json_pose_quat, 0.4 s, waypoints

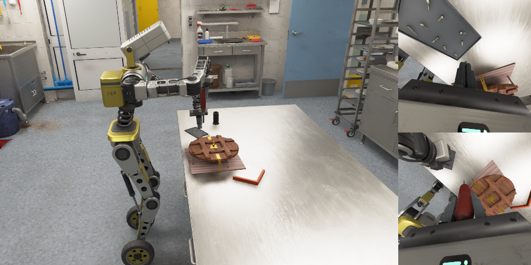R 434 40 312, 0 0 -100, 87 -50 0, 31. L 422 145 68, 3 -38 -92, 84 -49 23, 2. Base. Camera 214 -1779 926, 10 90 -42, 99 -11 -1
{"right": {"position": [0.434, 0.040, 0.312], "rotation": [0.001, -0.865, -0.501, 0.000], "gripper": 0.031}, "left": {"position": [0.422, 0.145, 0.068], "rotation": [0.179, 0.860, 0.471, -0.081], "gripper": 0.002}, "base": [0.000, 0.000, 0.000]}

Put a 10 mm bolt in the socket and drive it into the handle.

{"right": {"position": [0.433, 0.040, 0.313], "rotation": [0.002, -0.865, -0.501, -0.001], "gripper": 0.000}, "left": {"position": [0.426, 0.120, 0.078], "rotation": [0.321, 0.929, 0.178, -0.044], "gripper": 0.000}}
